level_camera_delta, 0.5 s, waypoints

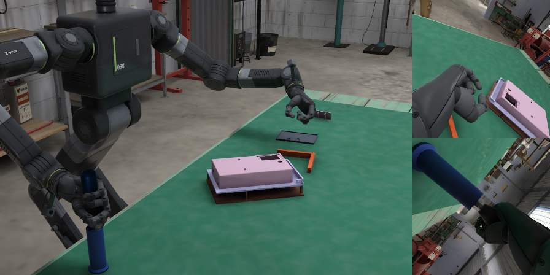R -250 557 925, 27 9 -96, 95 17 28, 0, tips 17 50 122, 24 58 125, 6 50 124, -10 38 74, -22 36 72. L 292 564 1582, -52 47 -71, -84 -12 53, 2, tips 17 -34 106, 18 -60 108, 7 -43 74, -10 -40 66, -21 -39 60. Base. Camera 719, 0 37 93, 100 1 0

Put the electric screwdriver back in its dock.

R500507501501500500501t500510496i499494498m499497498r500502492l501503487 L500500500500500500499t500501500i500500500m500500500r500500500l500500500 B500500500
